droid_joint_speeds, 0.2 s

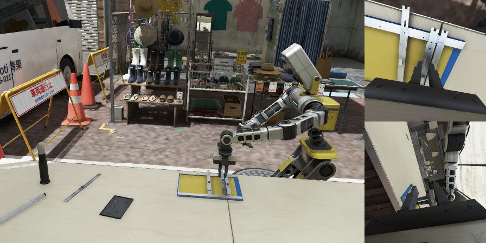R joints 43 7 -63 82 -60 37 -167, 387 211 912, -12 99 0, 2 0 100, 40. L joints 84 46 -97 49 -85 78 -87, 554 424 811, 1 -1 -100, -100 0 -1, 18. Torso joints 346. Base. Camera 731 1838 1608, 3 -94 -34, -100 -5 5

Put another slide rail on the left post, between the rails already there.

[0.00, 0.00, 0.00, 0.00, 0.00, 0.00, 0.00, 0.63, -0.04, -0.01, 0.00, -0.02, 0.00, -0.04, -0.01, 0.99, 0.000, 0.000, 0.000, 0.00]
